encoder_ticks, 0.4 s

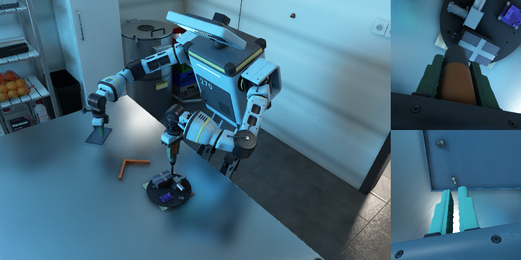R joints 87 32 -73 58 71 -82 -117, 615 -308 48, 1 1 -100, -63 -78 -1, 9. L joints 87 35 -66 105 70 -103 -16, 482 164 170, 4 1 -100, 98 17 4, 34. Torso joints 447. Base. Camera 1127 1029 1113, -53 -60 -60, -77 64 5
3043,2414,1214,2703,2858,1120,713,9,3036,2444,1300,3248,2846,871,1861,34,447,0,0,2048

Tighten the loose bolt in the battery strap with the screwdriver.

3043,2413,1214,2700,2858,1121,711,9,3027,2444,1296,3244,2838,882,1857,0,447,0,0,2048
